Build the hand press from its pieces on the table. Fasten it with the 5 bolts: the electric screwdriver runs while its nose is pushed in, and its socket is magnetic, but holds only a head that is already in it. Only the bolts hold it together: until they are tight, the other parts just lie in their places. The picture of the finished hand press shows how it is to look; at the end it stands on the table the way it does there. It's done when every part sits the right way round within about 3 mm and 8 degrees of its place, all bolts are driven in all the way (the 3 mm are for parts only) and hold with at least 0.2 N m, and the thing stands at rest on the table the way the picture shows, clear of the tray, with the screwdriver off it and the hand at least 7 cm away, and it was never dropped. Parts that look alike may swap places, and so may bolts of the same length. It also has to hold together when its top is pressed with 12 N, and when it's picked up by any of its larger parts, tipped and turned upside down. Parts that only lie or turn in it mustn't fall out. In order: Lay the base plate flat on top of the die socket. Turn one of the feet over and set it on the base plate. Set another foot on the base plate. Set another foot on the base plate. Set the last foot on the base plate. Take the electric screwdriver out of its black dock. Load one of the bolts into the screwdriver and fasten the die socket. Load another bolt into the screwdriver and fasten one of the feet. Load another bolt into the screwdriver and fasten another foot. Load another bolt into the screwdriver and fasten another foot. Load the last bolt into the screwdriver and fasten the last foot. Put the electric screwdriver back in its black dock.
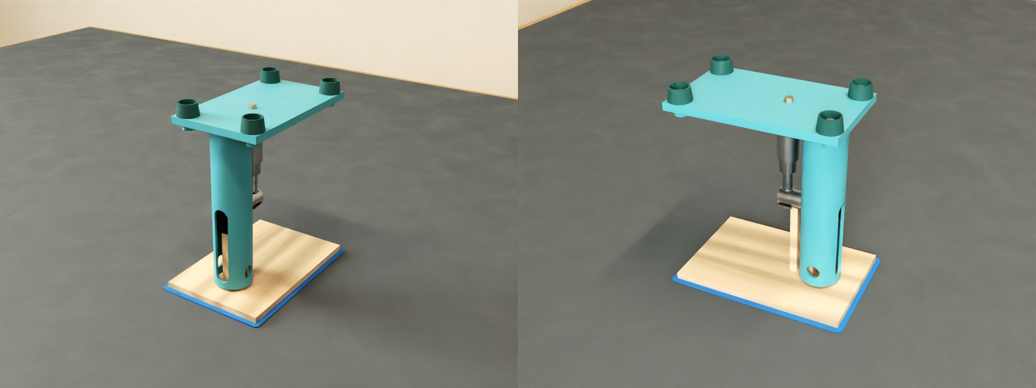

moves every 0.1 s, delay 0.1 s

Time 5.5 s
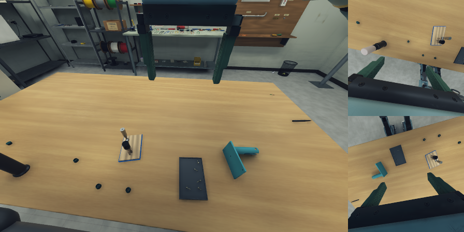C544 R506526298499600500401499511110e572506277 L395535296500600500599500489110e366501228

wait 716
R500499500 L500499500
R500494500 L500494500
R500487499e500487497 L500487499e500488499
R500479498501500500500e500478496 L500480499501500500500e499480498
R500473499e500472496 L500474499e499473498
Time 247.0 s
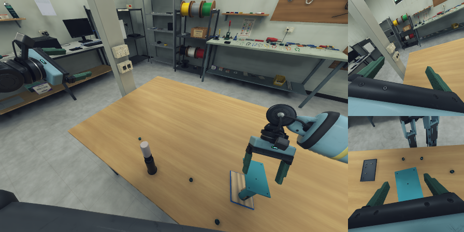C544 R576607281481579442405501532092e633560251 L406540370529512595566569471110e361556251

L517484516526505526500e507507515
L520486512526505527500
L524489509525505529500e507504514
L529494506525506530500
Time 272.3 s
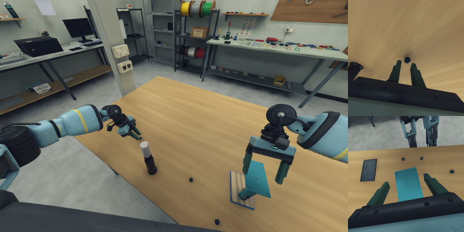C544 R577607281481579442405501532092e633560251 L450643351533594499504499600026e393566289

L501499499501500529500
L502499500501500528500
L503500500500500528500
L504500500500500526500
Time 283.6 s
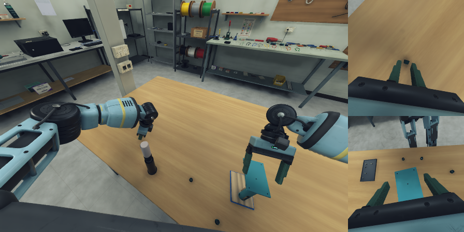C544 R577607281481579442405501532092e633560251 L452644351463593503508500600026e421561302

L500510500500505500500
L500510500
L499507501500501500500
L499504501
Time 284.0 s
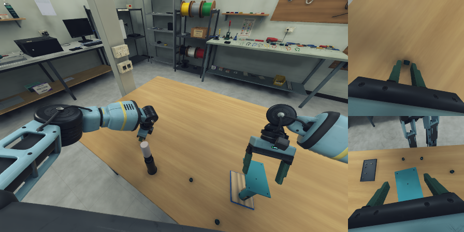C544 R576607281481579442405501532092e633560251 L452648351463593505513500599026e421563302

L500502500
L500502500
hold
L500501500
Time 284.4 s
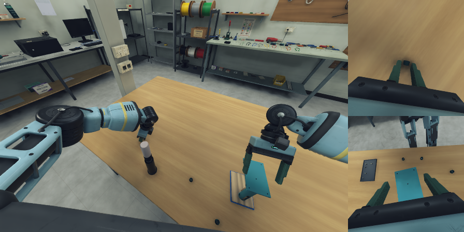C544 R576607281481579442405501532092e633560251 L452649351463593505513500599026e421563302

L500501500
L500502500
hold
L500501500500501500474
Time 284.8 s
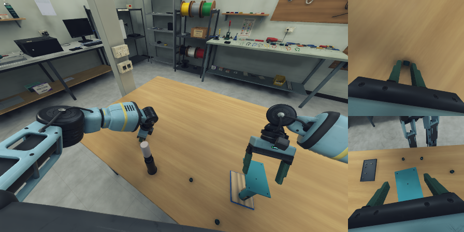C544 R577607281481579442405501532092e633560251 L452649351463593505513500599026e422564302

L500501500
hold
hold
hold
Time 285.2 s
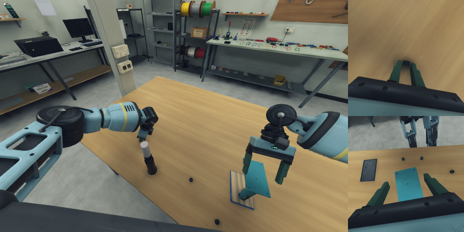C544 R576608281481579442405501532092e633560251 L452649351463593505514500599016e422564302

hold
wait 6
Le497512496
hold
hold
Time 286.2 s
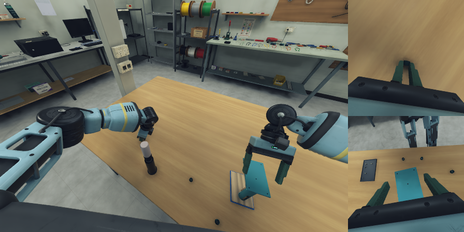C544 R577608281481579442405501532092e633560251 L452649351463593505514500599015e421567301

hold
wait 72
L500500500
L500497499
L504493498
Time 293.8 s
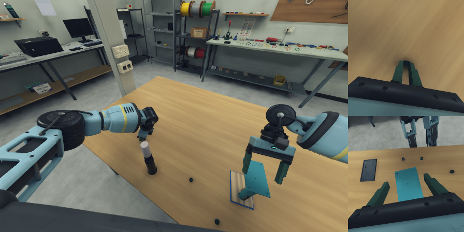C544 R577608281481579441405501532092e633561251 L452649351463593505514500599015e420566301

L511488497
L519485495
L525483492
L532482488500499501500
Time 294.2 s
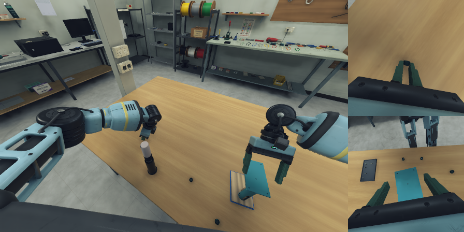C544 R577608281481579442405501532092e633561251 L459643348463593505513500599015e423564302

L540479485
L544479484
L545480484
L543481485
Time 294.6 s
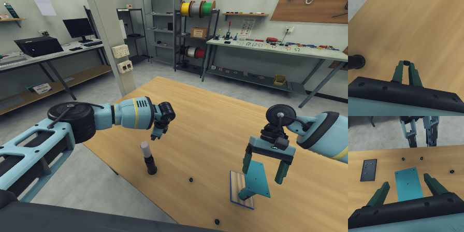C544 R577608281481579442405501532092e633561251 L478634342463593505513500599015e433561304

L540482486
L535485487
L529488489
L521491493
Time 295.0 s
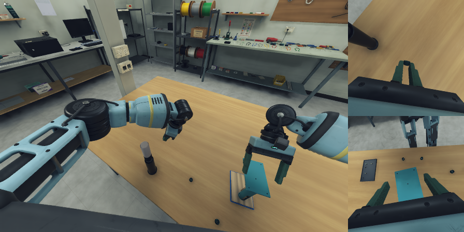C544 R576608281481579442405501532092e633561251 L493627336463593505513500599015e445559304

L513494496
L507497498
hold
hold
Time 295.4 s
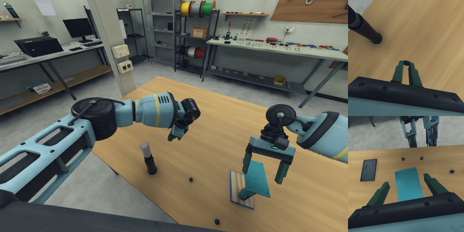C544 R577608281481579442405501532092e633561251 L497626335463593505513500599015e448558304

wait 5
B498499500
B491495500
B479488500
B466481500
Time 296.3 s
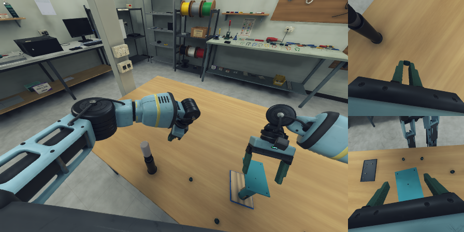C544 R577608281481579441405501532092e634560248 L497626334463593504513500599015e449558301

L502497496 B455476500
B450473500
B449472500
B452474500
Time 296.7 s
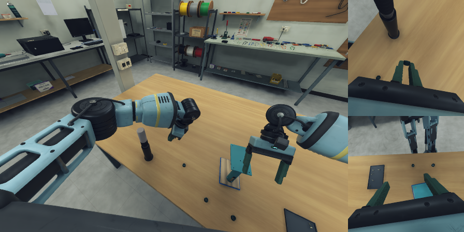C544 R577608281481579442405501532092e634561249 L497625335463593505513500599015e449558301

B458478500
B468483500
B481489500
hold
